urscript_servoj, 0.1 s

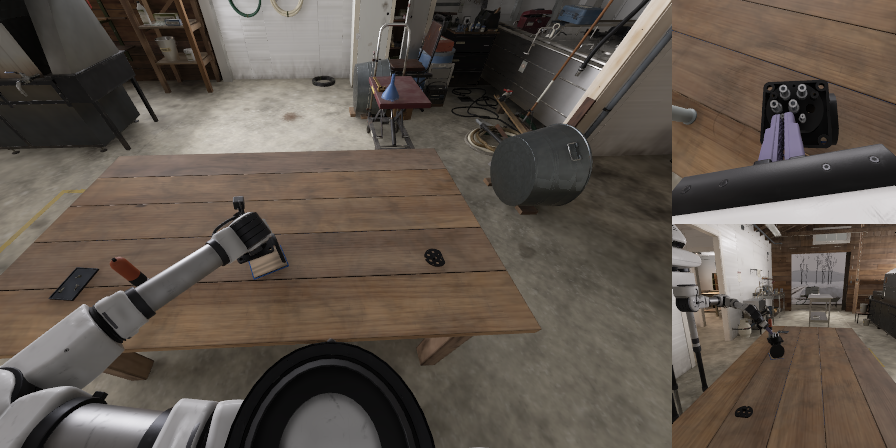R joints -90 88 100 130 137 76 98, 687 232 932, 52 35 -78, 57 -82 1, 4. Torso joints 690. Base. Camera 249 -4 1479, 67 -3 -75, -5 -100 0
servoj([-1.5690, 1.5293, 1.7433, 2.2638, 2.3885, 1.3180, 1.7029])
rq_move(246)
set_torso([0.690])
set_base([0.000, 0.000, 0.0000])

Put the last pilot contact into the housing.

servoj([-1.5648, 1.5255, 1.7538, 2.2583, 2.3985, 1.3196, 1.6990])
rq_move(255)
set_base([0.000, 0.000, 0.0001])
